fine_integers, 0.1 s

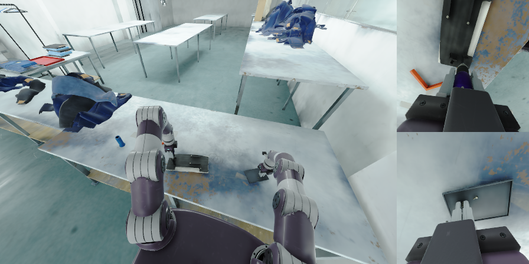R 584 -268 18, 0 0 -100, -46 89 0, 6. L 465 356 161, 0 0 -100, -96 -29 0, 37. Base. Camera 21 25 900, 67 22 -71, 31 -95 0
58408,-26767,1751,7422,-30495,20,596,46526,35645,16137,25269,-18665,-91,3683,0,0,0

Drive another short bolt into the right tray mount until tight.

58660,-26814,1843,9398,-29934,23,0,46531,35646,16038,25273,-18668,-83,0,4,-6,0
